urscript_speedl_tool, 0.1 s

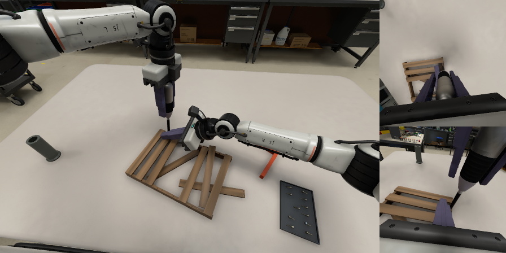R -96 464 371, -79 54 30, 35 -1 94, 0. L -79 350 400, -5 100 -3, 43 5 90, 46. Base. Head 6 48. Camera 510, 0 74 67, 100 0 0

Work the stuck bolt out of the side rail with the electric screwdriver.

speedl(in_tool([0.000, 0.000, 0.000, 0.00, 0.00, 0.00]), a=5) # right
rq_move(255) # right
speedl(in_tool([0.011, 0.003, 0.000, -0.02, 0.02, 0.02]), a=5) # left
rq_move(244) # left
set_base([0.000, 0.000, 0.00])
set_head([0.00, 0.00])
